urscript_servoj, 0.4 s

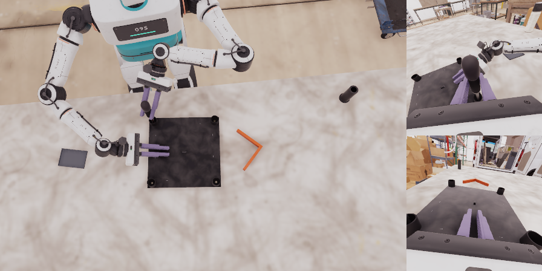R joints 63 37 -75 75 -44 44 -78, 576 -11 28, 17 92 -37, 98 -18 0, 17. L joints 90 24 -87 134 -143 82 -99, 442 -49 151, 71 -43 -56, -52 -86 -1, 29. Torso joints 215. Base. Camera 902 91 1375, -26 5 -96, 20 98 -1
servoj([1.1043, 0.6387, -1.3145, 1.3080, -0.7595, 0.7628, -1.3571]) # right
rq_move(222) # right
servoj([1.5732, 0.4202, -1.5109, 2.3348, -2.4952, 1.4322, -1.7197]) # left
rq_move(197) # left
set_torso([0.215])
set_base([0.000, 0.000, 0.0000])

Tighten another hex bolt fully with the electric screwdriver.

servoj([1.1046, 0.6367, -1.3204, 1.3026, -0.7638, 0.7644, -1.3539]) # right
servoj([1.5668, 0.4203, -1.5195, 2.3313, -2.5031, 1.4277, -1.7199]) # left
rq_move(255) # left
set_base([0.000, 0.000, 0.0002])
